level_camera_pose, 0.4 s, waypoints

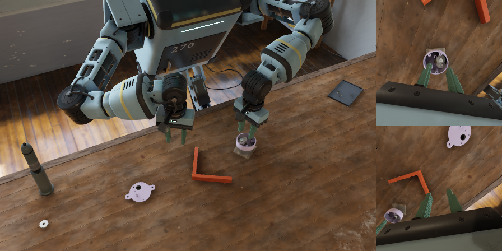R -33 833 750, 0 100 1, -99 0 15, 36. L 209 878 827, -3 100 0, -66 -1 75, 36. Base. Camera 1727, 1 72 70, 100 -1 0
R492708438500600501401500515036 L552719457497600500434499575036 B500500500

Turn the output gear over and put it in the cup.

R483699429500600500402500518039 L552714457497600500434498575036
